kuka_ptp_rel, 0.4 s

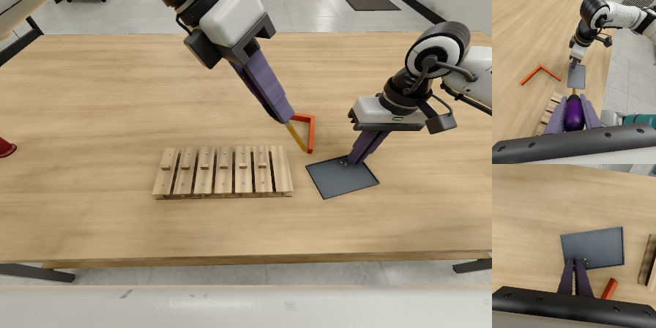R joints 72 56 -69 107 -98 99 -131, 443 -276 18, 0 0 -100, 0 100 0, 6. L joints 94 26 -69 104 105 -78 22, 404 -52 205, 0 -55 -83, -85 -44 29, 31. Torso joints 221. Base. Camera 142 0 419, 58 0 -82, 0 -100 0

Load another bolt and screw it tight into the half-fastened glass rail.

R: PTP_REL {A1 -1.53, A2 -0.42, A3 2.12, A4 -0.01, A5 -0.70, A6 1.10, A7 -0.13}
R: GRIP(6.0)
L: GRIP(0.0)
